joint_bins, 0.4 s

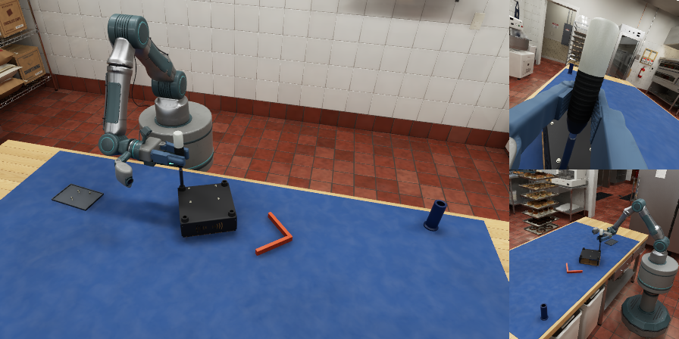R joints -2 37 113 96 87 29, 543 270 209, 7 100 -1, 100 -7 0, 26. Torso joints 56. Base. Camera 1429 695 884, -79 -17 -59, -23 97 3

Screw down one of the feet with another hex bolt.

128 128 129 128 128 127 0 128 128 128 128
